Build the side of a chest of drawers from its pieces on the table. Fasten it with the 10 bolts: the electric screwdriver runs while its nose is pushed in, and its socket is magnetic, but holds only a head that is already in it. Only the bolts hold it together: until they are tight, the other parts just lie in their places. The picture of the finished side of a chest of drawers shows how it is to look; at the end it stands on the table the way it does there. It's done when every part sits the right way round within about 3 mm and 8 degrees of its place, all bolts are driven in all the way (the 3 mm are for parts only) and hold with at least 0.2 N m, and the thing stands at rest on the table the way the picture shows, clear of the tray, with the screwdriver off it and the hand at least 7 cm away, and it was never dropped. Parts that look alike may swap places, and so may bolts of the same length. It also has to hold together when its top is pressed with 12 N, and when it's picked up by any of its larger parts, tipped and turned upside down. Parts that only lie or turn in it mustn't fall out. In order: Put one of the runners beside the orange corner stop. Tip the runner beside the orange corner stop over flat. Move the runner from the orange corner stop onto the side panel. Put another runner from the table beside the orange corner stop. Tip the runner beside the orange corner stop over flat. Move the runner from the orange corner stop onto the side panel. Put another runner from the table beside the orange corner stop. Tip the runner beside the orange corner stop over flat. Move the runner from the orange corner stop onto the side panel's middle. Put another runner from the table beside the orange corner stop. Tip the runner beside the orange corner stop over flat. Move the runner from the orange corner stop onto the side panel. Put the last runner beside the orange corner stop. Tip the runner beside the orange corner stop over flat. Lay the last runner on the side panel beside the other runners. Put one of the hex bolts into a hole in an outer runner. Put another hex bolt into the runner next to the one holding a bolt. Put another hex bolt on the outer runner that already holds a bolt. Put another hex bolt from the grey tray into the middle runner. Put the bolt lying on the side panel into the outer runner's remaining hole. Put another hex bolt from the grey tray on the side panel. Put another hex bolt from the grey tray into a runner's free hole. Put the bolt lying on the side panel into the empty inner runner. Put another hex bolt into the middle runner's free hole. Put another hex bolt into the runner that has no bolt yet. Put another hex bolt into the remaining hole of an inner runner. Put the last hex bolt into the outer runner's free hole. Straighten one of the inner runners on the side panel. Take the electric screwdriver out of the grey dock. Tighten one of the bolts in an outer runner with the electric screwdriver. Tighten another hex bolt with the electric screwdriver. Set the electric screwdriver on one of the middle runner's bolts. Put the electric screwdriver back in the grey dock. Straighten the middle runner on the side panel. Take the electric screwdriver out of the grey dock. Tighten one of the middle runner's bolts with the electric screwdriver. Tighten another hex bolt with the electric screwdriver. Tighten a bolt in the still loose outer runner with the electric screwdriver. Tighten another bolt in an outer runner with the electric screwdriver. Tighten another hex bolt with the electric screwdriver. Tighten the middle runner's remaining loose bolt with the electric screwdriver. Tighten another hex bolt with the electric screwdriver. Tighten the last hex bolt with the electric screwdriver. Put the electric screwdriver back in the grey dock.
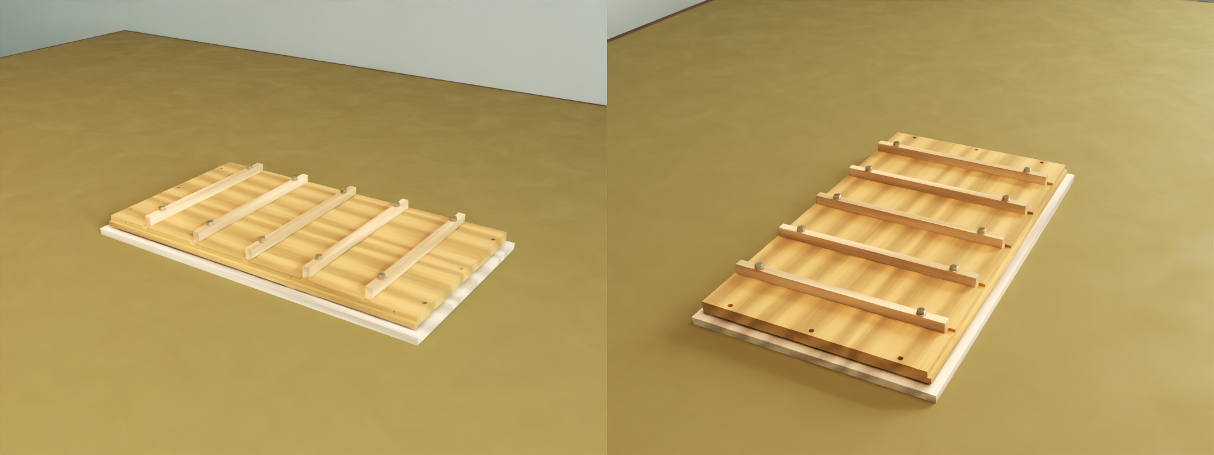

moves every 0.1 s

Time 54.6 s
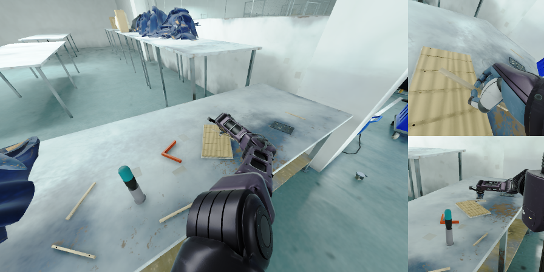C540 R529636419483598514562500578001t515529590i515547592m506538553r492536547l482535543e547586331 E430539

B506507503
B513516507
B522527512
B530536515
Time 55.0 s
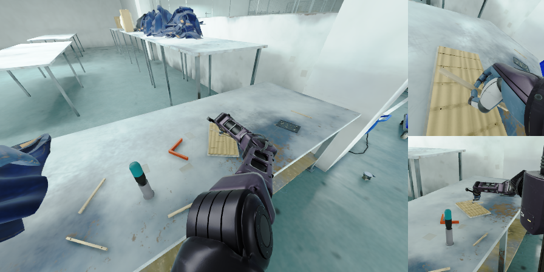C540 R528636418482597514562500578001t515529590i515547592m506538553r492536547l482535543e547586330 E430539

B535542518
B538546520
B539547521
Ri503486490 B538545520
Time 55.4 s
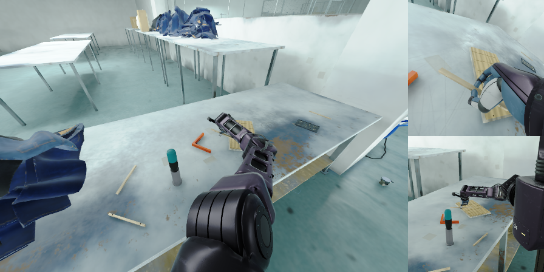C540 R529636418483598514562500578001t515529590i515547592m506538553r492536547l482535543e546586329 E430539

B534542518
B528534514
B521525511
B513515507
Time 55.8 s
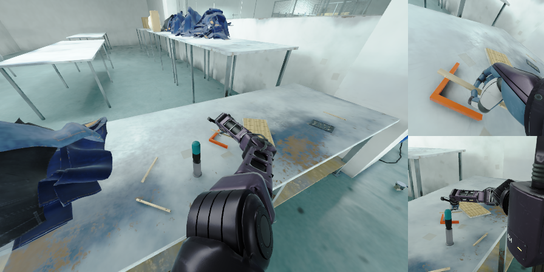C540 R529636419483598514562500578001t515529590i516547592m506538553r492536547l482535543e548586331 E430539

hold
hold
hold
hold
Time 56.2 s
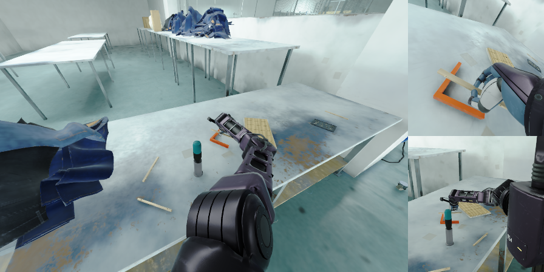C540 R529637419483598514562500578001t515529590i516547592m506538553r492536547l482535543e545586329 E430539

hold
hold
hold
hold
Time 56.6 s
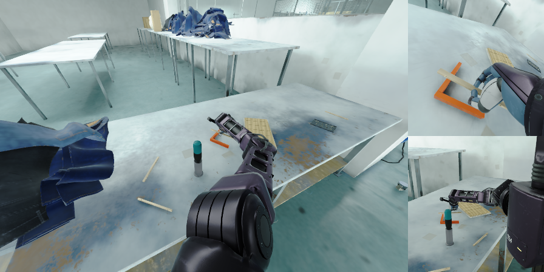C540 R529636419483598514562500578001t515529590i516547592m506538553r492536547l482535543e545586330 E430539

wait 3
R500499498
R502500490500499500500
R506500480500498500500
R509501471500498501500
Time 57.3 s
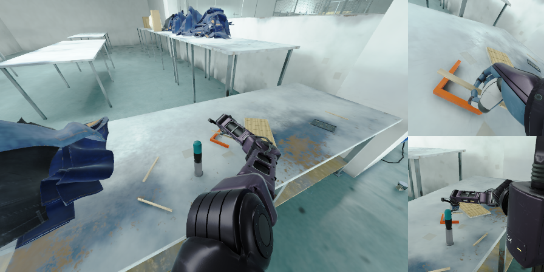C540 R530637415483598514561500579001t515529590i516547592m506538553r492536547l482535543e549587326 E430539

R511504465500497501500
R512506463501496501500
R512506465
R510509472500497500500e518505476
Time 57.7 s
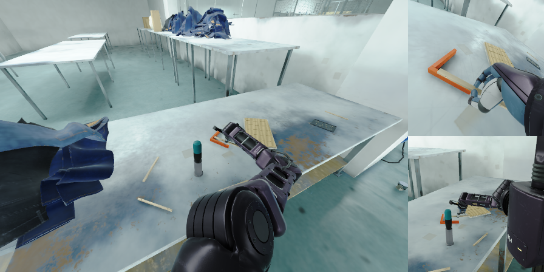C540 R535639401481597514558500582001t515529590i516547592m506538553r492536547l482535543e560593313 E430539

R507512480
R503513488
R501514493
R499512497500499501500
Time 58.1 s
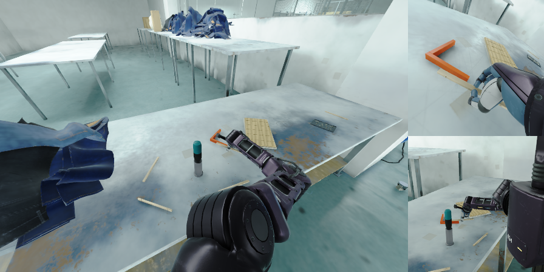C540 R537644395481597513556500583001t515529590i516547592m506538553r492536547l482535543e563595308 E430539

R499510499
R499506499500500500500
Rt503514492
hold
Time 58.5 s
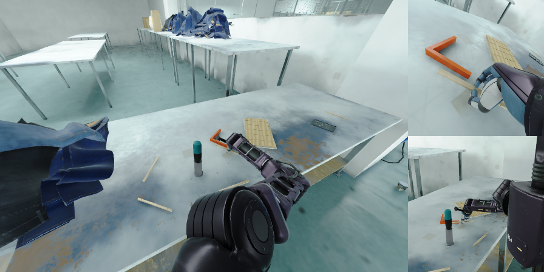C540 R537647395480597513556500583001t515529590i516547592m506538553r492536547l482535543e563596308 E430539

R499499500
hold
hold
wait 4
Rt501514492
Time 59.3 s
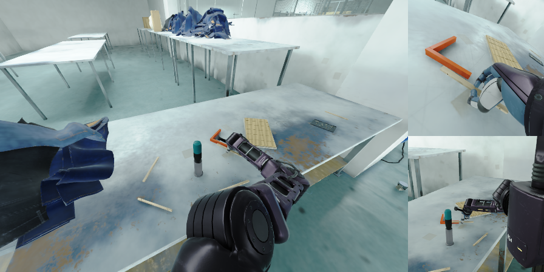C540 R537647395480597513556500583001t516529590i516547592m506538553r492536547l482535543e563596308 E430539

hold
hold
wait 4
R500500502
R502502506500498500500
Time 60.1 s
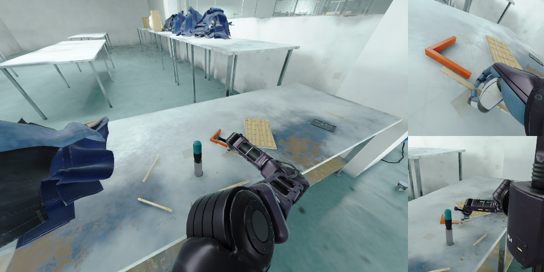C540 R537647395480597513556500583001t516529590i516547592m506538553r492536547l482535543e563596308 E430539

R504503510500497499500
R505504512500497499500
R504506511500497500500
R502509508500498500500
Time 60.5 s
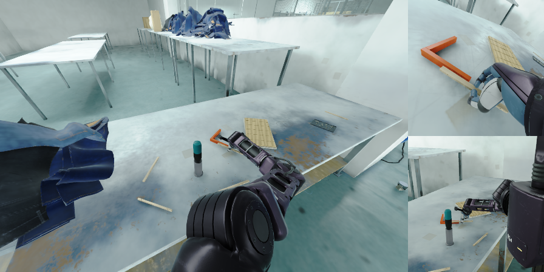C540 R539649400480597512552500585001t516529590i516547592m506538553r492536547l482535543e561595311 E430539

R501510504
R500509502
R500506501
R499504501
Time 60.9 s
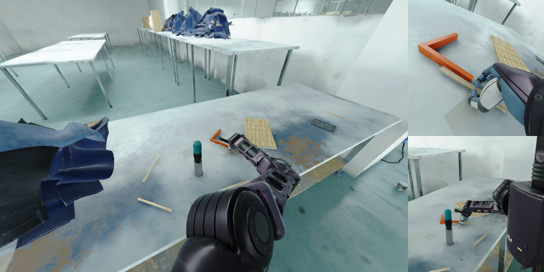C540 R540653401480597512551500586001t516529590i516547592m506538553r492536547l482535543e559597312 E430539

R499502500
hold
R499500499
hold
hold
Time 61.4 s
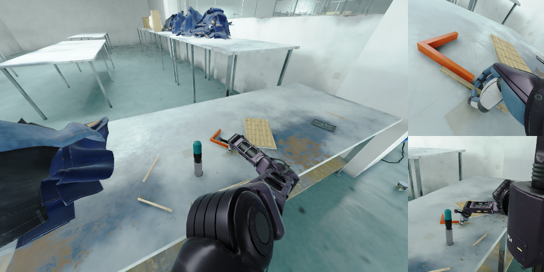C540 R540654402480597512551500586001t516529590i516547592m506538553r492536547l482535543e558597312 E430539

Rt501513493i502488491
Rt501506497i501494496
Rt500499500i500501500
Rt500497500i499503500
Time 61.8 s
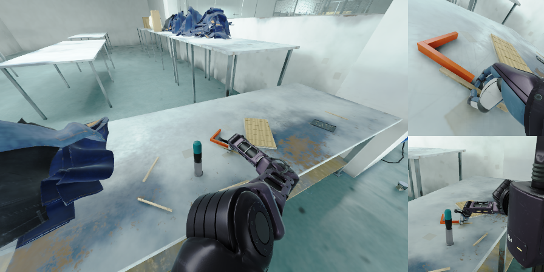C540 R540654402480597512552500586002t516528590i516548592m506538553r492536547l482535543e558597312 E430539

Rt500495500i500505500
Rt499493500i499508500m500499503r500500501l500499501
Rt499497500m500499506r500498505l500498505
Rm500499506r500499503l500499504
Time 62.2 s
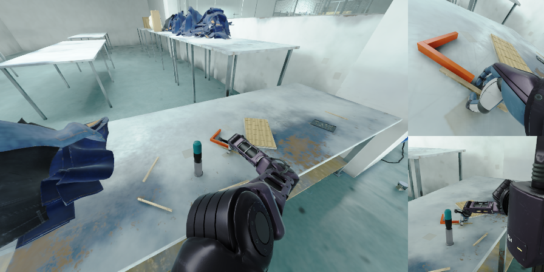C540 R540654402480597512552500586011t515522590i515556592m506537557r492535550l482533546e558597312 E430539

Ri499501500m500500505r500499505
Rm500500504r500499504l500500501
Rl500500501
Rl500500501
Rr500500501l500500501
Rr500500501l501499502
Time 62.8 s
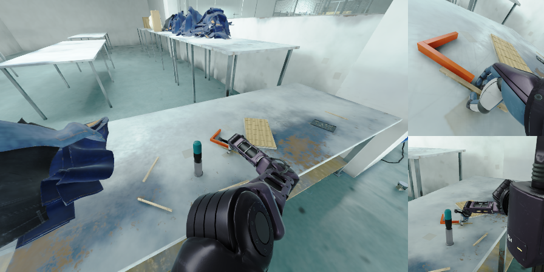C540 R540654402480597512552500586011t515523590i514556592m506536562r492534554l481534548e558597312 E430539

hold
R499497500t498489501i498512500
R500494500t498484507i498521509l500500501
R500493501499500499500t499481512i499525513
R500493503498500496500t499481512
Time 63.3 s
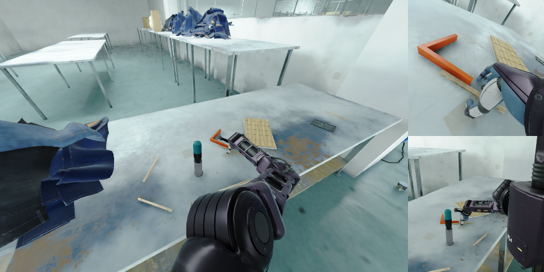C540 R540652402480597512551500586035t513508598i512574601m506536562r492534555l482533550e559596313 E430539

R502497506496501494500t502485507i501510504
R503498508495502493500t500491501i501504500
R502496507495502493500t499495499i500501500e492488517
R502493507495502492500
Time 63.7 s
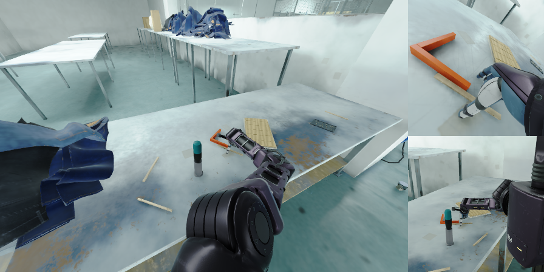C540 R542651404488599507553501585055t514493604i513585605m506536562r492534555l482533550e556592318 E430539

R502493507496502492500t499500500
R501494507496501493500
R499497507497501495500
R496501506
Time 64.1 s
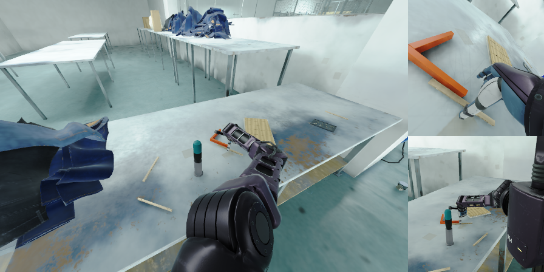C540 R543648408499600500555500584055t513493604i513585605m506536562r492534555l482533550e551588324 E430539

R494504505
R493504505500500499500
R493503505
R495502505
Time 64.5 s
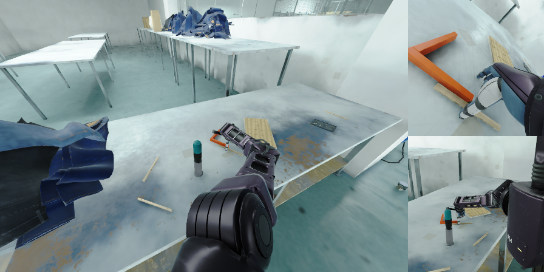C540 R540650410500600500555500583055t513493604i513585605m506536562r492534555l482533550e547589327 E430539

R498501505
R500500504
R500500503
R500499501
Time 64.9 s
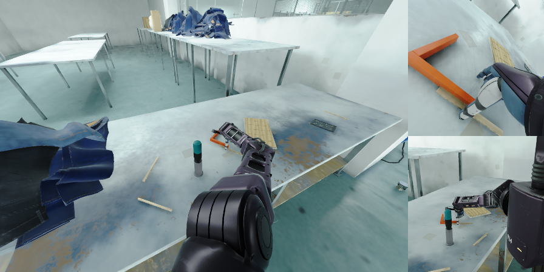C540 R540651413500600500555500583057t512492604i513585605m506536562r492534555l482533550e545589329 E430539

R500499501
Rt501502501
R500499501t501503501
Rt501504501
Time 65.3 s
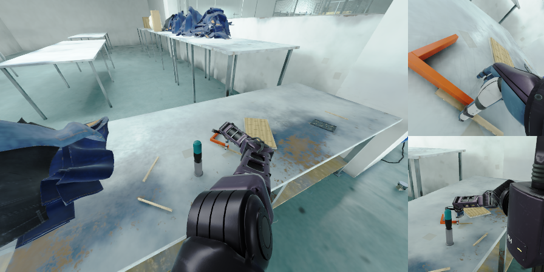C540 R541651413500600500555500583058t512490603i513585605m506536562r492534555l482533550e544589329 E430539

R500498500t501505502
R501497499t501506502
Rt501507502
R500498499t501508502
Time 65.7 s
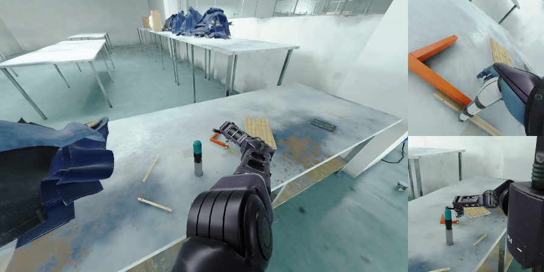C540 R541650413500600500555500583059t513490603i513585605m506536562r492534555l482533550e544588329 E430539

R500498500t501508502
R500497501t501509502
R500497501
R500497501t500509502
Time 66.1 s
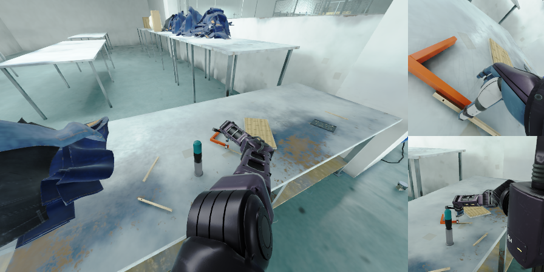C540 R541649414500600500555500583057t513492604i513585605m506536562r492534555l482533550e544588330 E430539

R501497501t501509502
R502498501
hold
R501498501t500506501
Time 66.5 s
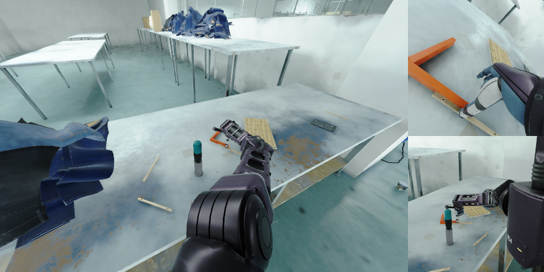C540 R541648415500600500555500583054t513494604i513585605m506536562r492534555l482533550e544587330 E430539

hold
Rt499506501
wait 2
Rt499506501
Rt499505501
R500498499
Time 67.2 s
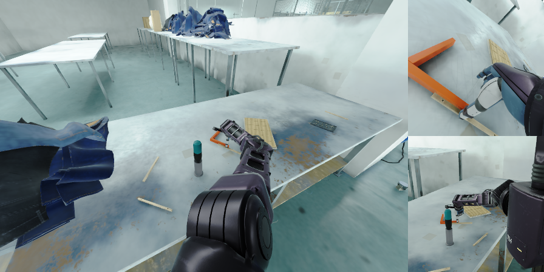C540 R542648415500600500555500583056t513492604i513585605m506536562r492534555l482533550e544587330 E430539

R500497498
R500496497
R500495495
R500494493t499504500
